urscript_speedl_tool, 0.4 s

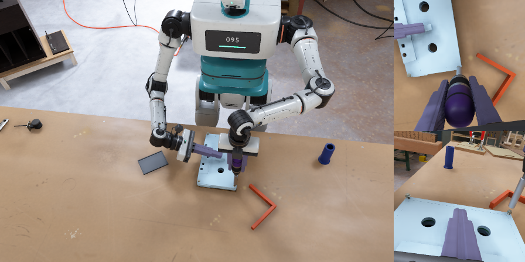R 28 1145 737, 93 32 -14, -15 -1 -99, 0. L 87 1031 610, 0 100 0, 98 0 -18, 35. Base. Camera 1210, -4 80 60, 100 5 0

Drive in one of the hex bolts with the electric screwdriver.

speedl(in_tool([0.000, 0.000, 0.000, 0.00, 0.00, 0.00]), a=5) # right
rq_move(255) # right
speedl(in_tool([0.002, -0.002, 0.016, 0.00, 0.00, 0.00]), a=5) # left
rq_move(206) # left
set_base([0.000, 0.000, 0.000])
